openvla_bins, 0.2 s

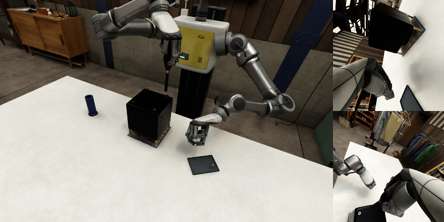R 9 -184 601, -9 78 62, 46 59 -67, 27, tips 15 27 134, 26 70 135, 7 70 136, -12 47 60. L 115 138 681, -25 97 -1, 95 24 18, 0, tips 19 -45 122, 19 -58 123, 7 -48 70, -11 -45 62. Base. Camera 599, 7 -78 -62

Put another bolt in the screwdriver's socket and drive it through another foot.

150 144 115 129 102 108 29 128 128 128 128 128 128 128 128 128 128 128 128 126 125 130 108 143 141 0 128 128 128 128 128 128 128 128 128 128 128 128 128 128 128
